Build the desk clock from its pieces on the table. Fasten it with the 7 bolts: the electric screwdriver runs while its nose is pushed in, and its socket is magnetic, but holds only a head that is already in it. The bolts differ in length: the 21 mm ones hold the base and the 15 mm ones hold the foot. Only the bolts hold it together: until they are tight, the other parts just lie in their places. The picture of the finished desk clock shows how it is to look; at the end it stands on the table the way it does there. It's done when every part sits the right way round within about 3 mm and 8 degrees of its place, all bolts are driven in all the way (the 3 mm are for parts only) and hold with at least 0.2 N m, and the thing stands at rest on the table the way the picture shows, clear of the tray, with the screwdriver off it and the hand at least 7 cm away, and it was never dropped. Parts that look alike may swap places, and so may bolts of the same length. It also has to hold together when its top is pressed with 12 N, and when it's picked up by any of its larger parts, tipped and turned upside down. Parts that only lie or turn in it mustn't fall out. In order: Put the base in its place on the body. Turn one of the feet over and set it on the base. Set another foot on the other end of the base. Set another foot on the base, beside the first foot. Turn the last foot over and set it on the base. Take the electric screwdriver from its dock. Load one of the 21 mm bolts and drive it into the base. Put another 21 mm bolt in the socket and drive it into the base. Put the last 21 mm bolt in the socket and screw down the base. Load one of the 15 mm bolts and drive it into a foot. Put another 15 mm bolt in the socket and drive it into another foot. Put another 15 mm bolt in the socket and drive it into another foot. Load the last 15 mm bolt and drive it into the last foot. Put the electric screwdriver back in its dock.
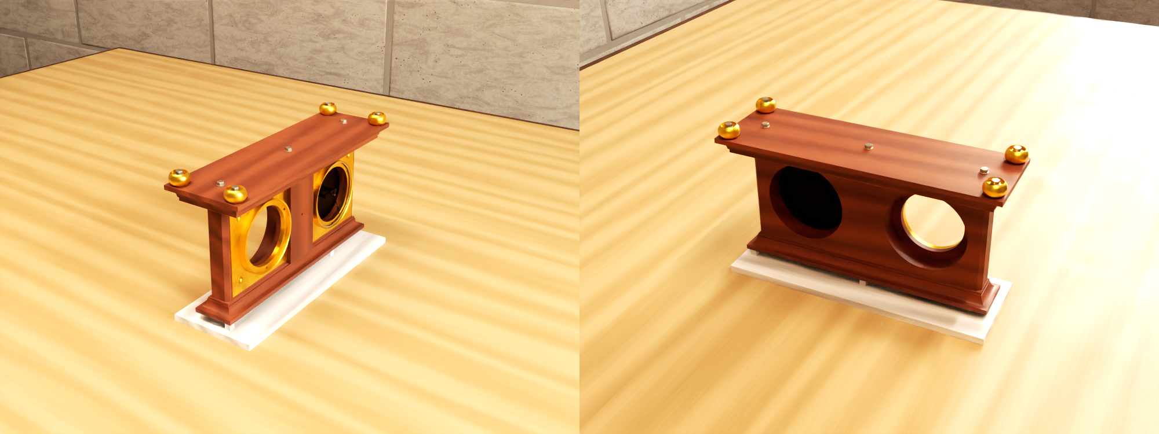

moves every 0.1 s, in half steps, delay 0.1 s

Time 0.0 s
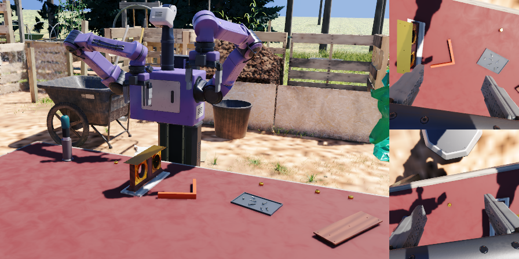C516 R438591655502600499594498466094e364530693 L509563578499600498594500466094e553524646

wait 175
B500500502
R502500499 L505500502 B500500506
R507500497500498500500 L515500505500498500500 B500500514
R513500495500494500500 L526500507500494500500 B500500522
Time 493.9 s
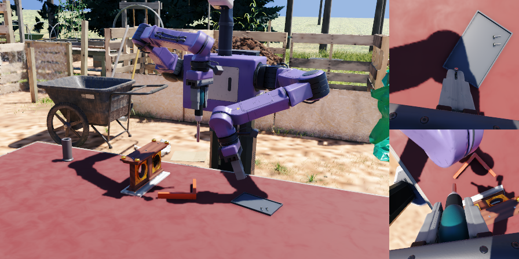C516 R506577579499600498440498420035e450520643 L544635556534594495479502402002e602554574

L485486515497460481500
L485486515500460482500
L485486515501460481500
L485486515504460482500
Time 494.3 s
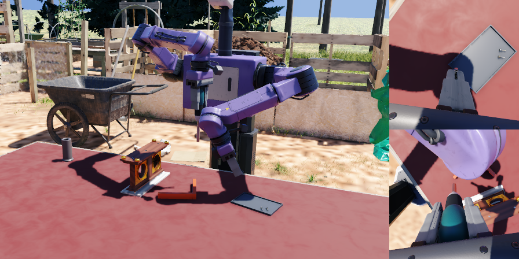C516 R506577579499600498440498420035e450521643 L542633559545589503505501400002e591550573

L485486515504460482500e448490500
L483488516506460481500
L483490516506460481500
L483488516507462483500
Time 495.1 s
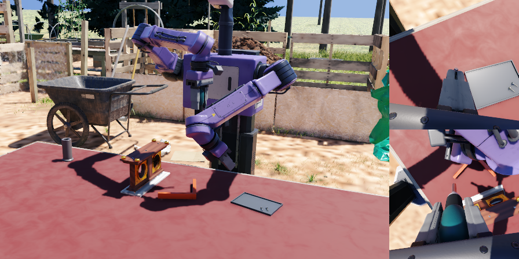C516 R506577579499600498440498420035e450520643 L537628566555576536553502415002e572546574

L480488518513460486500
L479488516514460488500
L479486516514460488500
R501498502 L477486517514460488500
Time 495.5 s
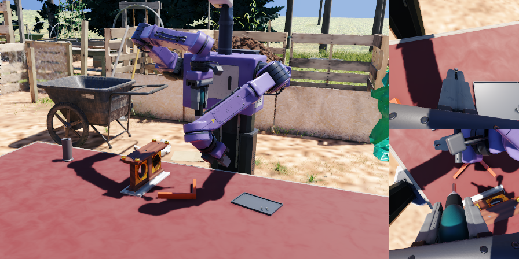C516 R506577579499600498440498420035e449520643 L533625569549567555573502432002e566548575

L477486517514460488500
L477488517515460490500
L476490515516460492500
L476490515519460492500
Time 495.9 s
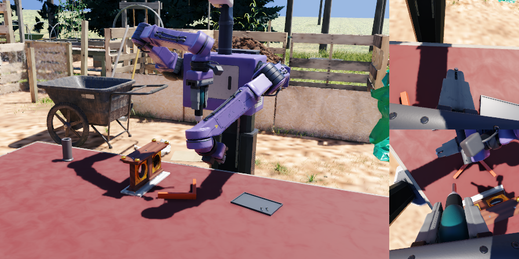C516 R506577579499600498440498420035e449520643 L528622573538558572588502452002e563549576

L475490513520460494500e511522494
Re503500501 L475490513520460494500
L475490513518460495500
L475492513518460495500
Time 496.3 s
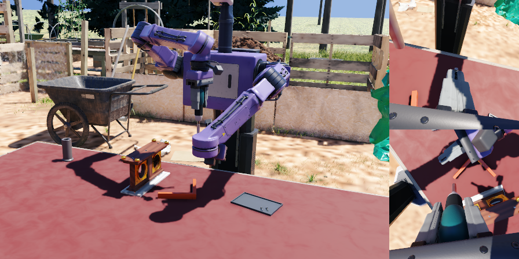C516 R506577579499600498440498420035e449519642 L523620576520548586597502476002e564553575

L473488512519460497500
L473492512520460499500
L473494512519460501500
L473494510519460501500
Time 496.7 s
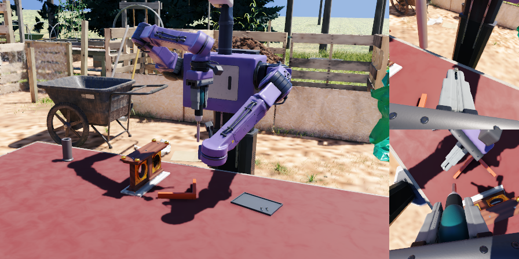C516 R506577579499600498440498420035e449520643 L517618579498537593600502501002e569556574

L472494508518460504500
L472494508518458504500
L472494508517458507500
L473494505517460507500
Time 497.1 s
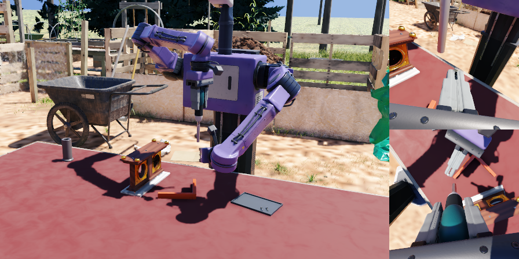C516 R506577579499600498440498420035e449520643 L512617580473525593596502527002e576557573

L475494504516462505500
L477494503515466503500
R500498500 L481496503511474503500
L488496502508482502500
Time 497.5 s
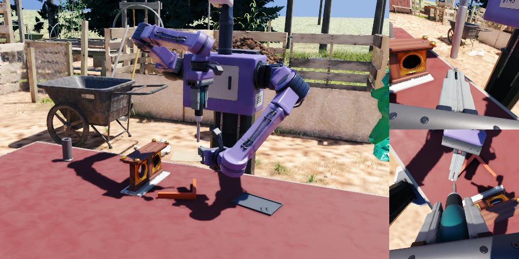C516 R506577579499600498440498420035e449520643 L507616581452515586587501549002e583557572

L494498501505490502500
hold
hold
hold
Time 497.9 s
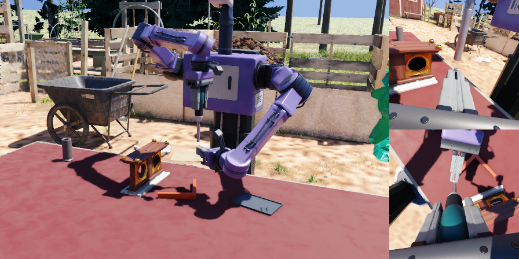C516 R506577579499600498440498420035e450520643 L505615581447512584584500554002e586557572

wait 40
R502500499
R503504496
R506506494
R506508494
R503508496 L500498500
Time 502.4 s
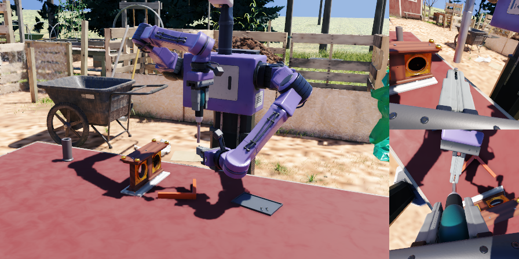C516 R506578579499600498440498420035e450520642 L505615581447512584584500554002e586557572

R502508499
R500508500
R501508502
R500508500
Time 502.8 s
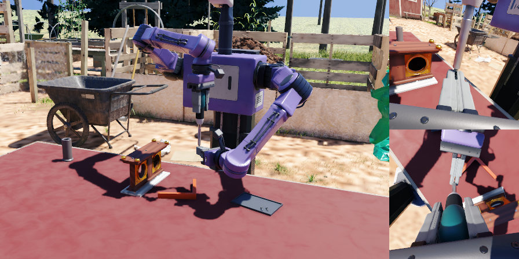C516 R507580578499600498440498420035e451521641 L505615581447512584584500554002e586557572

R500508500
R500510500
R499510503
R499512503 L498496501
